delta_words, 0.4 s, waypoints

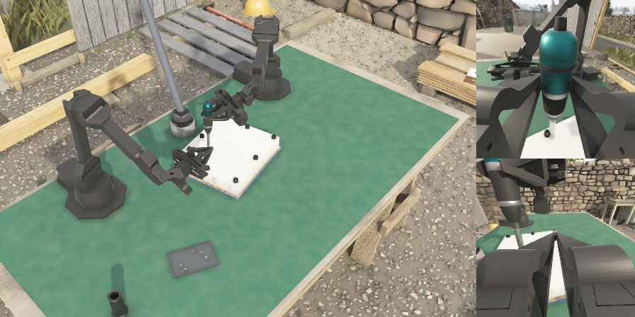R -105 1065 1207, 71 7 70, 70 -5 -71, 2. L -117 990 1294, -83 20 -53, -54 1 84, 31. Camera 1271, -1 67 74, 100 1 0

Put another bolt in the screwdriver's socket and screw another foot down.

R right 48 up 6 away 138 ccw 1 tipright 1 close 2 L right 60 up 78 away 100 tipaway 1 ccw 2 tipright 1 close 4
